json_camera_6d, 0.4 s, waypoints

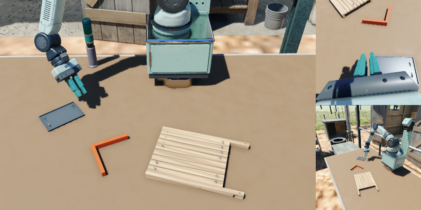R -290 -47 1288, 52 85 11, -68 49 -54, 13. Camera 915, 0 -74 -67
{"arm": {"position": [-0.290, -0.047, 1.288], "rotation": [0.514, -0.209, -0.832, -0.682, 0.488, -0.544], "gripper": 0.013}}

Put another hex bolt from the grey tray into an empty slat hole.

{"arm": {"position": [-0.368, -0.057, 1.357], "rotation": [0.262, -0.377, -0.888, -0.840, 0.363, -0.402], "gripper": 0.013}}
